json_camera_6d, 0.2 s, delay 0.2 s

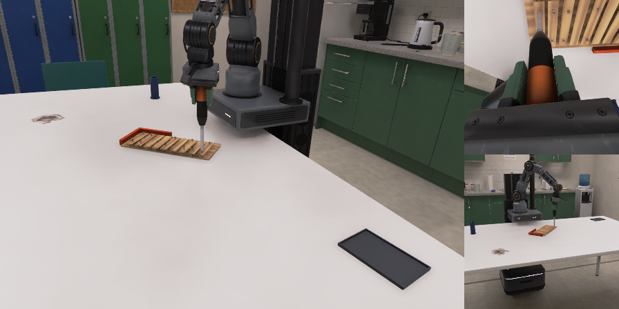R -89 -166 1040, -1 84 54, -99 -8 10, 33. Base. Camera 469, 3 -91 -41
{"arm": {"position": [-0.089, -0.166, 1.040], "rotation": [-0.133, 0.534, -0.835, -0.991, -0.084, 0.104], "gripper": 0.033}, "base": [0.000, 0.000, 0.000]}

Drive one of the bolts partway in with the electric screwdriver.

{"arm": {"position": [-0.089, -0.166, 1.041], "rotation": [-0.132, 0.532, -0.836, -0.991, -0.081, 0.105], "gripper": 0.000}, "base": [0.000, 0.000, 0.000]}
